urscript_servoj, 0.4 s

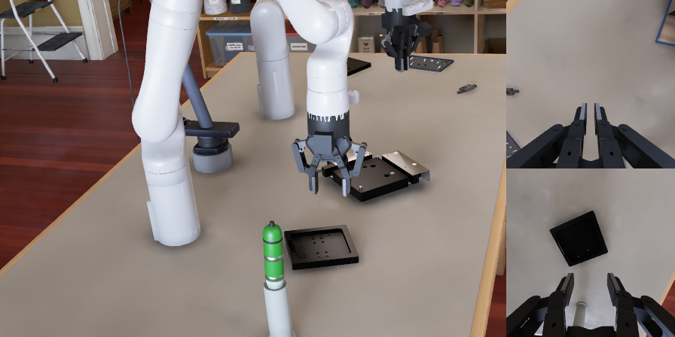R joints 22 20 32 114 -10 51 109, 416 -358 169, -4 -4 -100, 100 7 -4, 50. L joints -12 19 -21 113 9 49 22, 422 300 171, 0 0 -100, -58 -82 0, 11. Camera 810 -1582 851, -36 82 -44, 93 35 -12
servoj([0.3877, 0.3431, 0.5597, 1.9908, -0.1730, 0.8943, 1.9030]) # right
rq_move(107) # right
servoj([-0.2043, 0.3295, -0.3624, 1.9792, 0.1553, 0.8561, 0.3763]) # left
rq_move(222) # left

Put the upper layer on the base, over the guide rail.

servoj([0.2843, 0.3514, 0.4500, 2.0178, -0.1166, 0.8478, 1.7182]) # right
